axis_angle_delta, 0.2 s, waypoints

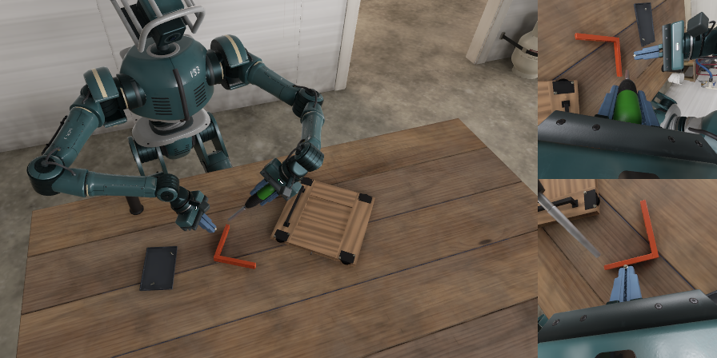R 472 -72 847, 24 41 -88, 73 -68 -12, 2. L 516 74 957, -31 -56 -77, -72 -38 58, 32. Base. Camera 1191 -274 1847, -59 33 -73, 49 87 0

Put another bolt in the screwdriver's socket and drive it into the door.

right position: -0.6 1.9 -0.6; rotation: 0.06 -0.58 0.81 8.0; gripper: 0.0
left position: 0.0 0.0 -0.1; rotation: -0.89 0.21 0.41 0.1; gripper: 0.0
base: 0.0 0.0 0.0
